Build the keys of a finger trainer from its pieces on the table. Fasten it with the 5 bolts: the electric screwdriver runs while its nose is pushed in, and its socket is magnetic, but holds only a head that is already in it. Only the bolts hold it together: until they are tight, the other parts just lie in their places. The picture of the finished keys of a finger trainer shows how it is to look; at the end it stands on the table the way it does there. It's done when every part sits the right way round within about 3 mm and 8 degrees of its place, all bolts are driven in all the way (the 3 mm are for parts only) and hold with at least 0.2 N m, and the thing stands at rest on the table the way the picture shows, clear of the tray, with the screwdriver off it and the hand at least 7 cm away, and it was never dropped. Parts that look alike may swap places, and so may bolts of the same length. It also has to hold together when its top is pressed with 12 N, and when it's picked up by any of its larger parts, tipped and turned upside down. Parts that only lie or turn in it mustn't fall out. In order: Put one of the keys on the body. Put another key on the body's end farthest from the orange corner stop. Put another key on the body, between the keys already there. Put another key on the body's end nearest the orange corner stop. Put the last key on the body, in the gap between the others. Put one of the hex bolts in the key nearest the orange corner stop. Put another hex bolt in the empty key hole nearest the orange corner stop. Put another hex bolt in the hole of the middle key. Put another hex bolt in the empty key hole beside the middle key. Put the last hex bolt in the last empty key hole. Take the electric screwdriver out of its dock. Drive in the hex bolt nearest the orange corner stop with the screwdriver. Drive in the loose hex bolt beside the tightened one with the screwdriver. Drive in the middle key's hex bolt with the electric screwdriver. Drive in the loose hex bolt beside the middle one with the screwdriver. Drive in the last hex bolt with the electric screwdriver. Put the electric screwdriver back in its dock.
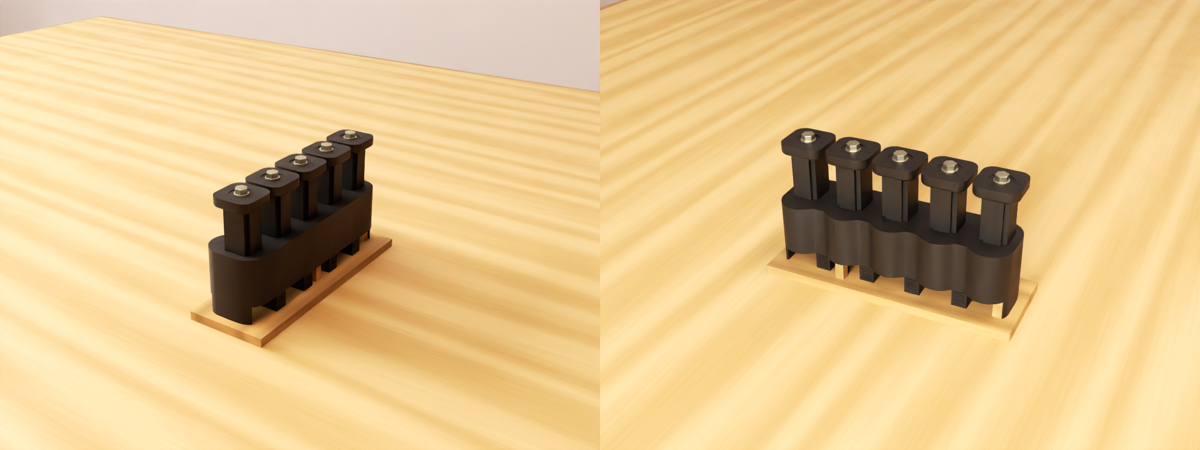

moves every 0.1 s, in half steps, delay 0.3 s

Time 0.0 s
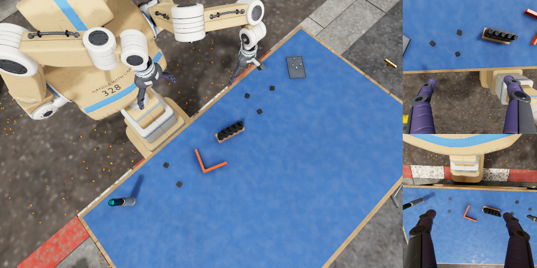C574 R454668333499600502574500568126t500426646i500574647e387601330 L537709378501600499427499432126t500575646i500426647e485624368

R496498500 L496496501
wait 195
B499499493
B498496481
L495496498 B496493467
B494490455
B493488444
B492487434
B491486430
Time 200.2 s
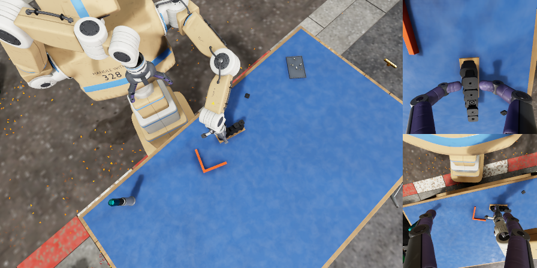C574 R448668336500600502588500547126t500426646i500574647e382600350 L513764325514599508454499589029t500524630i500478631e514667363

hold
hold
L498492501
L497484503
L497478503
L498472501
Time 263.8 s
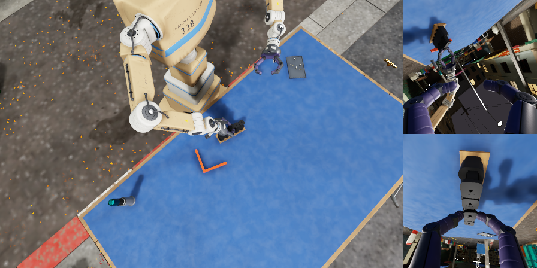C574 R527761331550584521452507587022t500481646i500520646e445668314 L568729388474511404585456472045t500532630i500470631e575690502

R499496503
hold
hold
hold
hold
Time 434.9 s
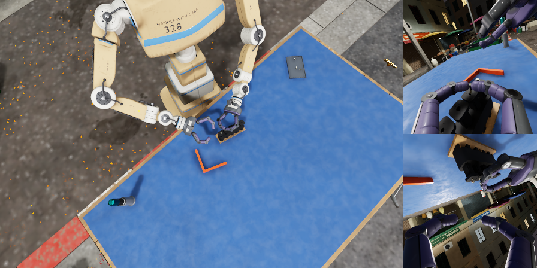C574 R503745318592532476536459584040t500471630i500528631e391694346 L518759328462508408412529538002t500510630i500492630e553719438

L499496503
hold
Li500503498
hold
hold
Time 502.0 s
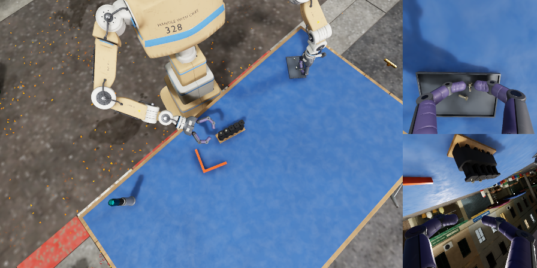C574 R503745318592532476536459584040t500471630i500528631e391695346 L636784427508600500512499401013t500515630i500485631e597680458

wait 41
Lt500496500i500504500
Lt500494500i500505500
Li500505500
Lt500496500i500505500
Lt500501499i500502499
Lt500500498i500504497
hold
Lt500497499i500504498
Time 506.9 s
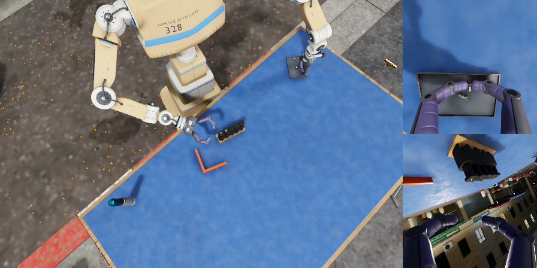C574 R503745318592532476536459584040t500471630i500528631e391695346 L636784427508600500512499401004t500510631i500489632e597680458

hold
hold
hold
hold
hold
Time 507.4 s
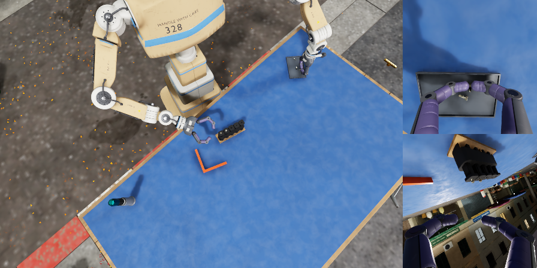C574 R503745318592532476536459584040t500471630i500528631e391695346 L636784427508600500512499401003t500510630i500491630e597680458

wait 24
Li500503499
hold
hold
hold
hold
hold
hold
hold
hold
hold
hold
hold
hold
hold
hold
hold
hold
L497496503
L497494503
L496488501
L496484500500498500500
L493478498500488500500
L490474496500478500500
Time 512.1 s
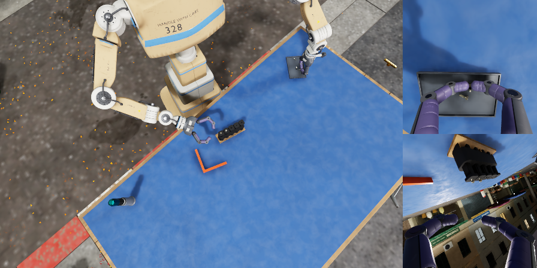C574 R503745318592532476536459584040t500471630i500528631e391695346 L636784428508600500512499401003t500510630i500491630e598680458

L486470491498460501500
L480466488496442501500
L474466482496430500500
L470470478496422500500
L464470474496416500500
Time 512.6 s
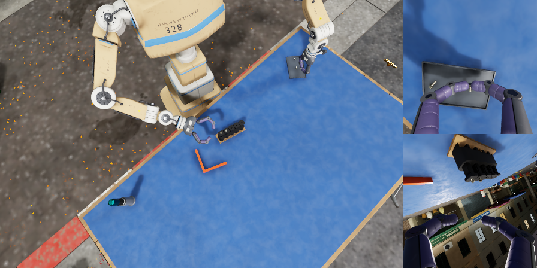C574 R503745318592532476536459584040t500471630i500528631e391695346 L635779427508600500524498403003t500510630i500491631e599677460

L461472472496416501500
L457474468496414501500
L453474463496414500500
L448474456494414500500
L447474454494416500500
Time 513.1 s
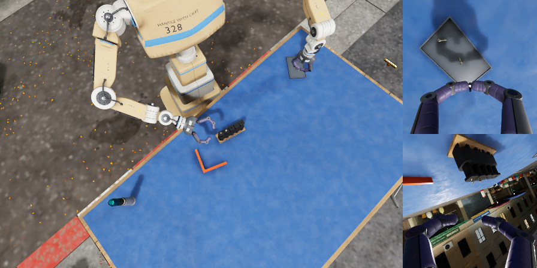C574 R503745318592532476536459584040t500471630i500528631e391695346 L627772421508600501581494442003t500510630i500491631e600675462

L443476454496416501500e488498459
L440478453496414501500i500504498e487488451
L441478450494414500500e486478448
L439476449494416500500e483472446
L436476448494416502500e478474440
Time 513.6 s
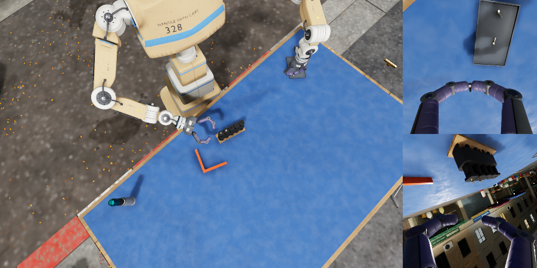C574 R503745318592532476536459584040t500471630i500528631e391695346 L614765410507600501598493518003t500510630i500491631e598676456

L437478443494416502500e473476438
L433476440493416503500
L431478441491414504500e468488446
L432480443489416504500
L433480445490418506500e467492455
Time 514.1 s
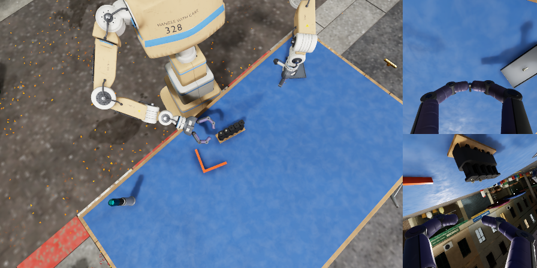C574 R503745318592532476536459584040t500471630i500528631e391695346 L596760394505600501549497587003t500510630i500491631e593669442

L432484447488420509500
L432482447485422510500
L433484449482428514500
L434484449478438515500
L438488447472448517500
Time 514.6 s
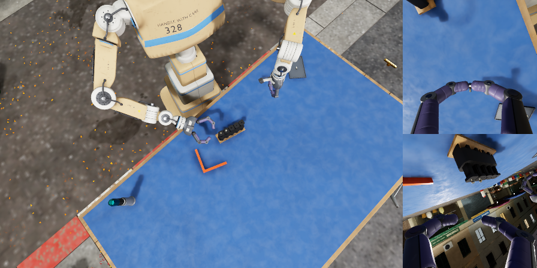C574 R503745318592532476536459584040t500471630i500528631e391695346 L577755377502600494473507596003t500510630i500491631e585667430

L440488446467458520500
L442490452463470521500
L442492456461478520500
L444494458459484521500
L444496456457490521500
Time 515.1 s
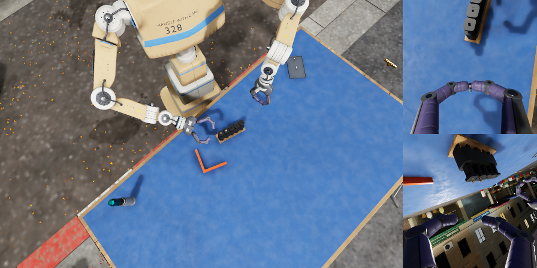C574 R503745318592532476536459584040t500471630i500528631e391695346 L559751361495596471426516565003t500510630i500491631e583673428

L444496458456494520500
L446496461457496517500
L451500463457500515500
L454502466454502514500
L460506469453502512500
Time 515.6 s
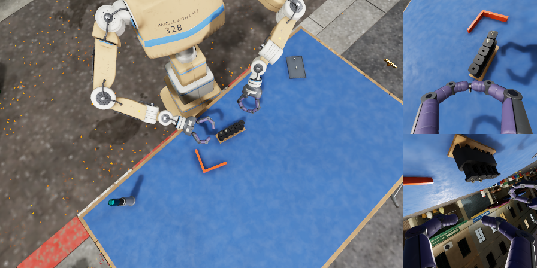C574 R503745318592532476536459584040t500471630i500528631e391695346 L543750347485577438414521547003t500510630i500491630e585686435

L467508470453502512500
L470512473453502512500
L473516481452502510500
L478520487456502509500t500497499
L484522491461502509500
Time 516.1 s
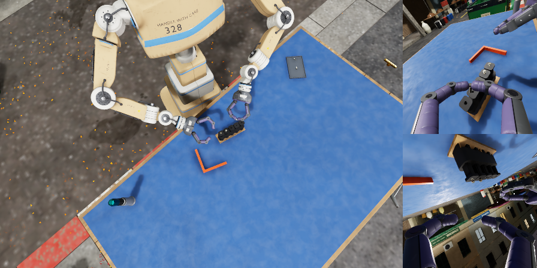C574 R503745318592532476536459584040t500471630i500528631e391695346 L531750337476545414411525538002t500510630i500491630e579703442

L487522494470502505500
L492520497479502502500
L496514500488500503500
L499510503
hold
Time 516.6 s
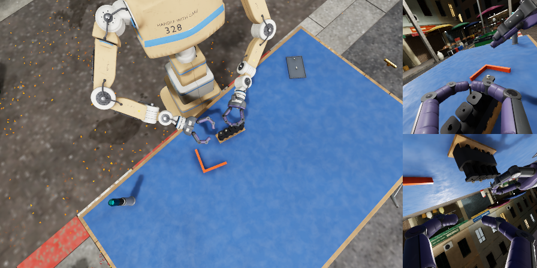C574 R503745318592532476536459584040t500471630i500528631e391695346 L525755332471511405409528531001t500509630i500492630e564718443

hold
L499498503
hold
hold
hold
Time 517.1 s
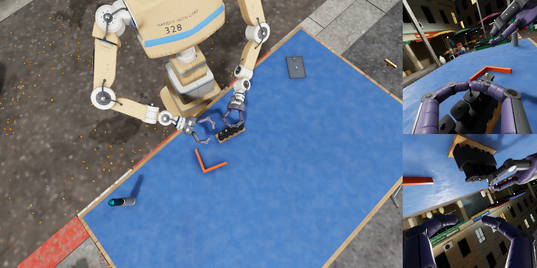C574 R503745318592532476536459584040t500471630i500528631e391695346 L525758331471506404409529529001t500509630i500492630e559720442

hold
hold
hold
L501496502
hold
hold
hold
hold
Li500503499
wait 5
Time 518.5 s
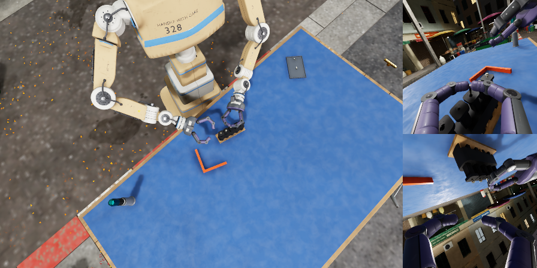C574 R503745318592532476536459584040t500471630i500528631e391695346 L525758331471506404409529529001t500509630i500492631e559720442

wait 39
L500498506498498501500
L500498506498496501500
L499498503
L500498500
L500500500
hold
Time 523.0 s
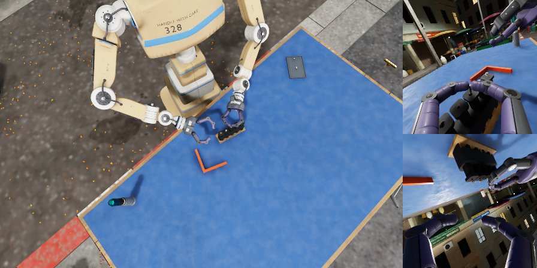C574 R503745318592532476536459584040t500471630i500528631e391695346 L525758332473505404408529527001t500509630i500492631e558721443

L499498503
hold
L499498503
L501500502501500504500
L503500503503500512500
L505500502505500517500
